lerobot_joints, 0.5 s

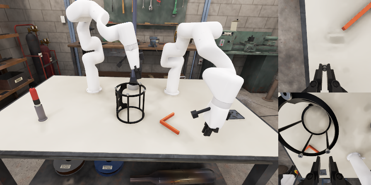R joints 57 -10 -8 126 10 53 -46, 343 40 261, 0 26 -97, -100 0 0, 21. L joints 0 29 -8 102 14 52 -106, 626 378 92, 0 -12 -99, -100 0 0, 10. Camera 1145 40 559, -89 1 -46, 0 100 3
{"right_j1.pos": 56.5, "right_j2.pos": -10.1, "right_j3.pos": -7.6, "right_j4.pos": 125.9, "right_j5.pos": 10.4, "right_j6.pos": 53.3, "right_j7.pos": -46.4, "right_grip.pos": 24, "left_j1.pos": -0.1, "left_j2.pos": 28.6, "left_j3.pos": -8.0, "left_j4.pos": 101.7, "left_j5.pos": 13.5, "left_j6.pos": 51.8, "left_j7.pos": -105.6, "left_grip.pos": 12}

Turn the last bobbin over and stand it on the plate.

{"right_j1.pos": 63.6, "right_j2.pos": -23.4, "right_j3.pos": -27.0, "right_j4.pos": 142.9, "right_j5.pos": 48.3, "right_j6.pos": 37.3, "right_j7.pos": -88.3, "right_grip.pos": 24, "left_j1.pos": -6.9, "left_j2.pos": 16.2, "left_j3.pos": -0.7, "left_j4.pos": 111.4, "left_j5.pos": 33.0, "left_j6.pos": 61.3, "left_j7.pos": -115.9, "left_grip.pos": 0}
